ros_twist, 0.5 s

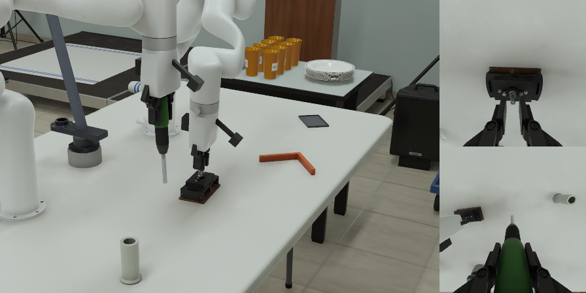R 422 -228 301, -1 0 -100, 0 -100 0, 37. L 409 -14 103, -10 8 -99, 12 -99 -9, 20. Camera 1199 -1410 786, -43 82 -37, 88 47 2

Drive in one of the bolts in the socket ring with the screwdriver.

right_twist: {linear: {x: 0.001, y: -0.001, z: 0.000}, angular: {x: 0.00, y: 0.00, z: 0.00}}
right_gripper: {position: 0.000}
left_twist: {linear: {x: -0.002, y: 0.001, z: -0.024}, angular: {x: 0.02, y: 0.02, z: 0.00}}
left_gripper: {position: 0.020}
